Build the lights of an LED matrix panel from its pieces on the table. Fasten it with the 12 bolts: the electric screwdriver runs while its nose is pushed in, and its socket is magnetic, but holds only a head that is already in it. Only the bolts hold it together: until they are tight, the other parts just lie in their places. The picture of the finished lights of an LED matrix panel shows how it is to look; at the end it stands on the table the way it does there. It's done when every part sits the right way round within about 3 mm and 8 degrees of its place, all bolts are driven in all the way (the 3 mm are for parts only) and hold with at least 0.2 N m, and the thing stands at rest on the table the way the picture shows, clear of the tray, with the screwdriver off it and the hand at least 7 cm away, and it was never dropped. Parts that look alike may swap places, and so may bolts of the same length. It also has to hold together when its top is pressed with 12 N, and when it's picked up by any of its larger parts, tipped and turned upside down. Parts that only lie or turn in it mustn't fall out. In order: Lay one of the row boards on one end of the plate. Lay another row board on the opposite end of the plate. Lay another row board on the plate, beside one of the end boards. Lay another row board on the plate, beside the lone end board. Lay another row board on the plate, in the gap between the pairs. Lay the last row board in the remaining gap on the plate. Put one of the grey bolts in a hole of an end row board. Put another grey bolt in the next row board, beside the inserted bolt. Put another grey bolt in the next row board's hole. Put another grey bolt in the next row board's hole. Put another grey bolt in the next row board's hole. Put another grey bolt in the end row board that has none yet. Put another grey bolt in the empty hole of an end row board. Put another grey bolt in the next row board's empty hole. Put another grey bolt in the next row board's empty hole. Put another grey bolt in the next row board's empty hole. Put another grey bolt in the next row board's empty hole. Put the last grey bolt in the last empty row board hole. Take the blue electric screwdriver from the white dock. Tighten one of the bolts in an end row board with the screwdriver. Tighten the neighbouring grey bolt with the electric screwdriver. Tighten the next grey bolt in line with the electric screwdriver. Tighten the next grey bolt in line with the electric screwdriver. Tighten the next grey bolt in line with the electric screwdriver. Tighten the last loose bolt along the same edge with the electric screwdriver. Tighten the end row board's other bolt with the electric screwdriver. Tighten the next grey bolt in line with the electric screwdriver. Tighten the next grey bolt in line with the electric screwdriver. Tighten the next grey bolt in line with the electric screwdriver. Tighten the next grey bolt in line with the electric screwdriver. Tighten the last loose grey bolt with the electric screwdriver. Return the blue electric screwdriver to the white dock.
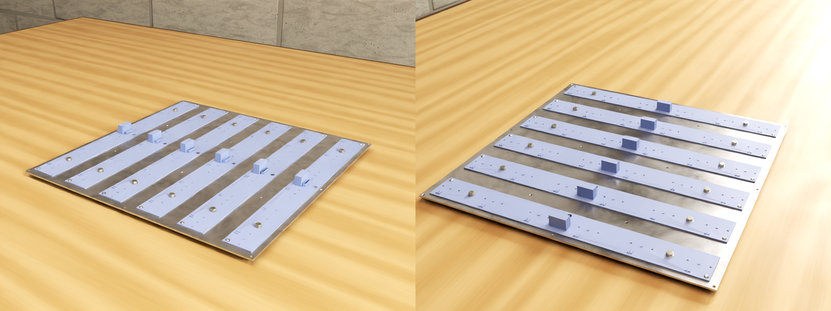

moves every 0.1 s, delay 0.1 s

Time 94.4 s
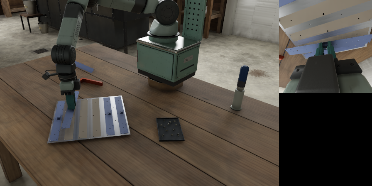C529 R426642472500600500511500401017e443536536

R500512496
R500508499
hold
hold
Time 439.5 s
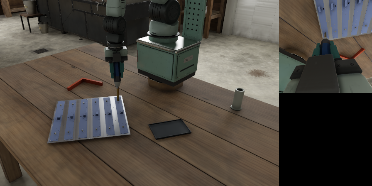C529 R473620503500600500401500483031e488484525

hold
hold
hold
hold
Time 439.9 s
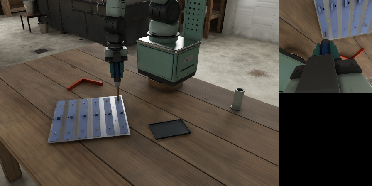C529 R473620503500600500401500483031e488484525

hold
R499500501499500499500
R496497502498500497500
R492499504496501493500
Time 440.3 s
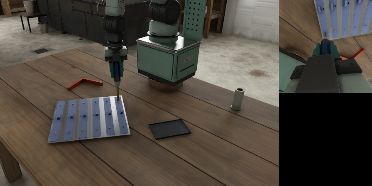C529 R472620504501600499402501483031e488484526

R487501506495501489500
R484501508494500487500
R483502509494500487500
R483503509494500487500
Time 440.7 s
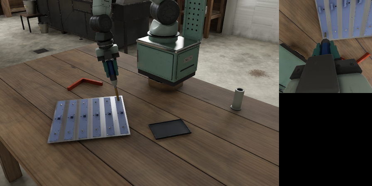C529 R466620507522597490404520482031e469490545

R483503507494500487500
R485503506494500488500
R489503505495500491500
R493501504496501494500
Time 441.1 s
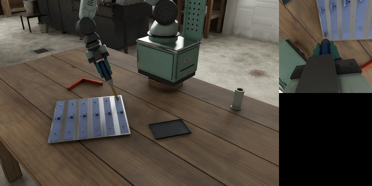C529 R460622509538591483408534480031e460498555

R496498502
R498494500500500500500
R498492498502500501500
R497492493506499503500
